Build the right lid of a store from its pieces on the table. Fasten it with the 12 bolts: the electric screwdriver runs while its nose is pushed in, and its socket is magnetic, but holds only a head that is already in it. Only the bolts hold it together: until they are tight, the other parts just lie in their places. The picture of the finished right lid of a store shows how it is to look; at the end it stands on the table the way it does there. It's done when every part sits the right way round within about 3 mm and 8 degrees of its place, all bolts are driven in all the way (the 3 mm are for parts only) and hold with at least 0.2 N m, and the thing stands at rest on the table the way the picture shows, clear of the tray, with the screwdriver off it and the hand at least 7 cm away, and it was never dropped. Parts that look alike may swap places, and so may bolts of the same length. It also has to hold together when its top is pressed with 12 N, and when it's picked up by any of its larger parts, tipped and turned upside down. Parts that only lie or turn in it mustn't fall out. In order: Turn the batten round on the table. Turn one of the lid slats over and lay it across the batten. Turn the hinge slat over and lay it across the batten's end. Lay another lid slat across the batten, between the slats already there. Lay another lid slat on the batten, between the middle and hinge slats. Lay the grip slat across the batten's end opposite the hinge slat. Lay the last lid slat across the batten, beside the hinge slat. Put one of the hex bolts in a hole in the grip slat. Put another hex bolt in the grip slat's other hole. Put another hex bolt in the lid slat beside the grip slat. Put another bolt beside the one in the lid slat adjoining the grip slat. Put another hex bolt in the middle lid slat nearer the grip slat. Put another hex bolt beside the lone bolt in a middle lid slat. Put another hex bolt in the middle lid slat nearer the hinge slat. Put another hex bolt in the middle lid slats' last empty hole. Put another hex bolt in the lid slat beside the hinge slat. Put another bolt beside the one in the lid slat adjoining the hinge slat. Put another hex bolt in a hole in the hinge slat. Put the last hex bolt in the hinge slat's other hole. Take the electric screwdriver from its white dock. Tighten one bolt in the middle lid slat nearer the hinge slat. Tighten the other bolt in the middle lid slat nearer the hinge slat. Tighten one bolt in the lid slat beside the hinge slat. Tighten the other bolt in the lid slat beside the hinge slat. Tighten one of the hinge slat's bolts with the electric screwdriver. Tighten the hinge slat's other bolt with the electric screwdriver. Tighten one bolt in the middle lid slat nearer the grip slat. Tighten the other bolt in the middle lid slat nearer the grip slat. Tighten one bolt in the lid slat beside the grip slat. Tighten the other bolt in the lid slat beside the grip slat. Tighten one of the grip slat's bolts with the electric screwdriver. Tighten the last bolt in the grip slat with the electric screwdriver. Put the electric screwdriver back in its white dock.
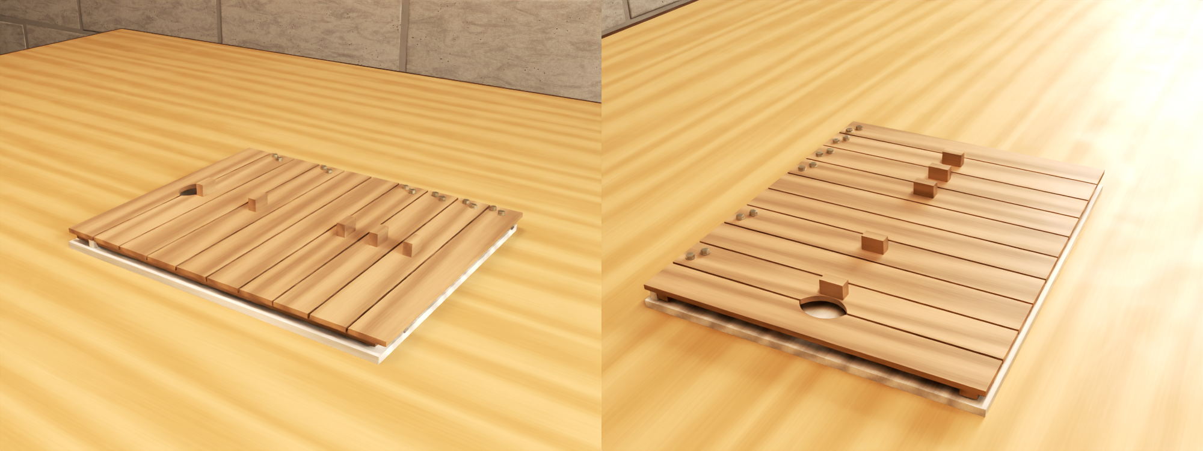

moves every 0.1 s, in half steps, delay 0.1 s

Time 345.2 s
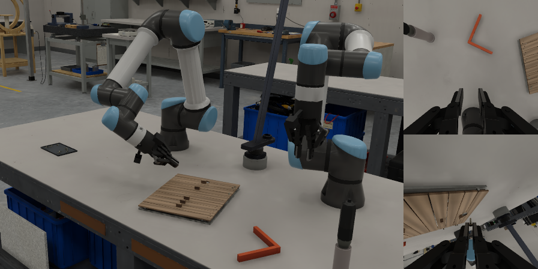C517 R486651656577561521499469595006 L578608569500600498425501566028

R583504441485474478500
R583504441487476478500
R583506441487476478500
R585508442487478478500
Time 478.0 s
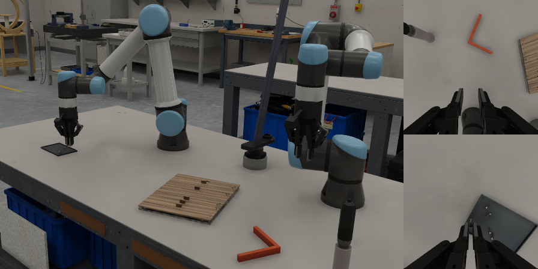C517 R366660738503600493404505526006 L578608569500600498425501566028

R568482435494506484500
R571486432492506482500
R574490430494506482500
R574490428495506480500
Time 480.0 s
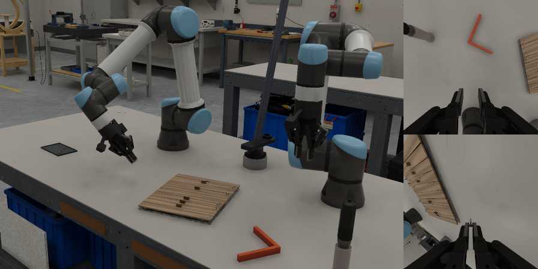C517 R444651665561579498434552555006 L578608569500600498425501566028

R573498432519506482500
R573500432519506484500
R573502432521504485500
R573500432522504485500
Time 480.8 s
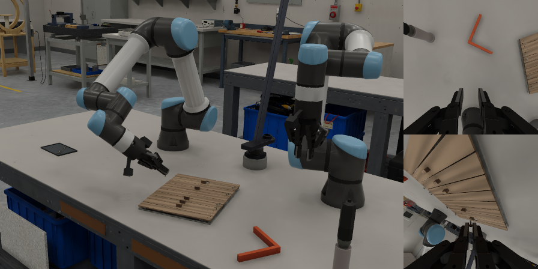C517 R476650636576563517449542575006 L578608569500600498425501566028

R574506430527504491500
R571506432527502491500
R571506432529502493500
R574506430530502495500
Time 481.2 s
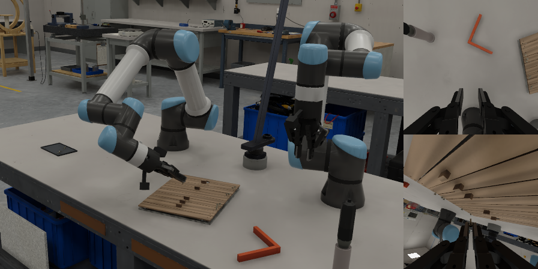C517 R492651621580554528452528583006 L578608569500600498425501566028

R573506432530502495500
R573510434530502495500
R570514438530502497500
R560520445526500496500
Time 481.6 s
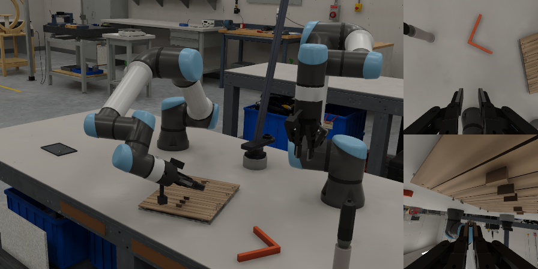C517 R507652607581545538453510588006 L578608569500600498425501566028

R544528460517500496500
R527534476511502497500
R511532488
R501526496502500499500
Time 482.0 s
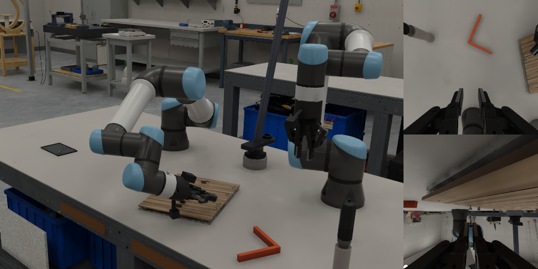C517 R516658599581539543453500588006 L578608569500600498425501566028

R500516500
R500508500
hold
hold
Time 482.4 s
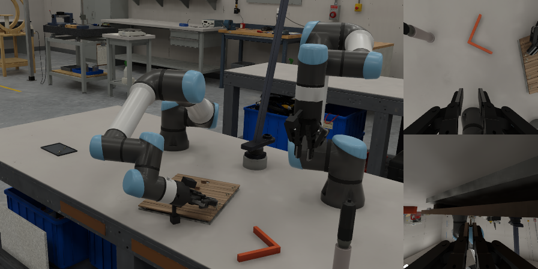C517 R516661599581538543453500588006 L578608569500600498425501566028

hold
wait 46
R500504500
R498506499
R498506499
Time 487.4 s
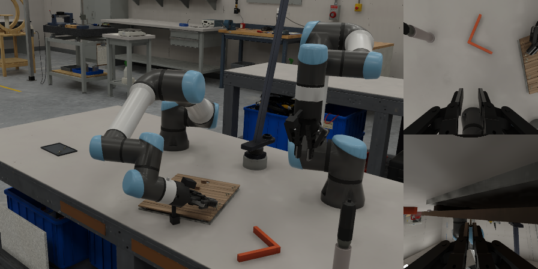C517 R515662599581539543453500588006 L578608569500600498425501566028

R499502498
R499502498
hold
R500502500
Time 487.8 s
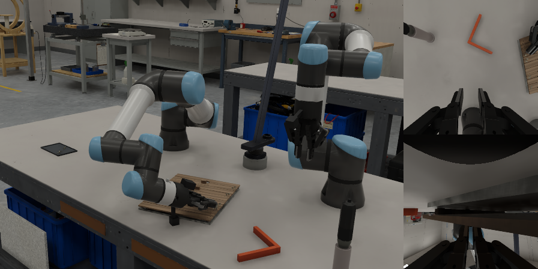C517 R515662599582539543453500588006 L578608569500600498425501566028

R500502500
hold
R499500502
hold
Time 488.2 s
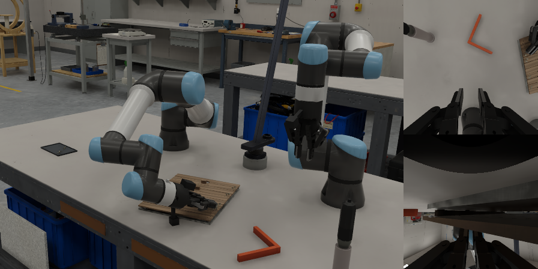C517 R515662599582539543453500588006 L578608569500600498425501566028

R500502500
R501502498
hold
R502500501
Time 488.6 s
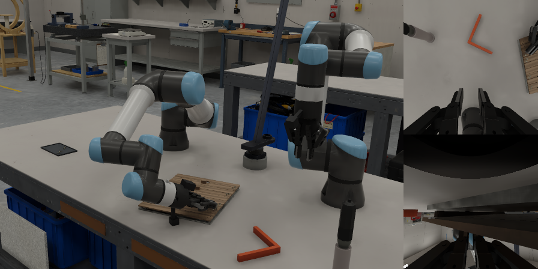C517 R515663599582539543453500588006 L578608569500600498425501566028

hold
hold
R499502502
hold
R500500500
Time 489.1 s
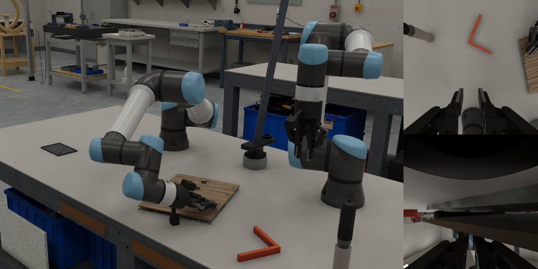C517 R515663599582539543453500588006 L578608569500600498425501566028

R501500498
hold
R500502500
R500502500
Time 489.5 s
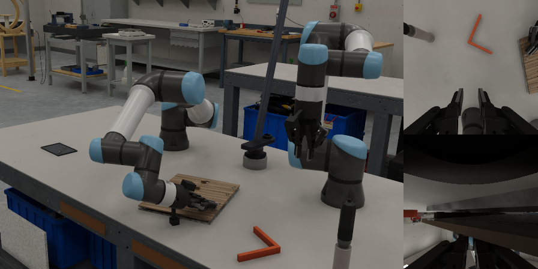C517 R515663599582539543453500588006 L578608569500600498425501566028

hold
hold
hold
hold
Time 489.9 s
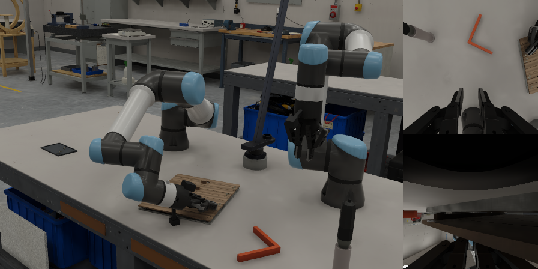C517 R515663599582539543453500588006 L578608569500600498425501566028

hold
hold
hold
hold
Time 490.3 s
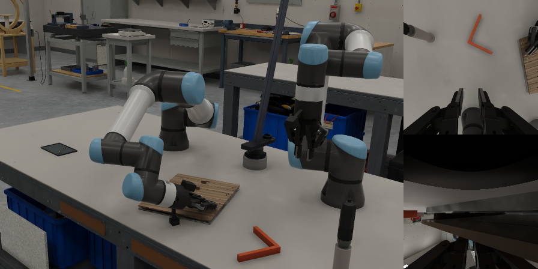C517 R515663599582539543453500588006 L578608569500600498425501566028

hold
hold
hold
hold
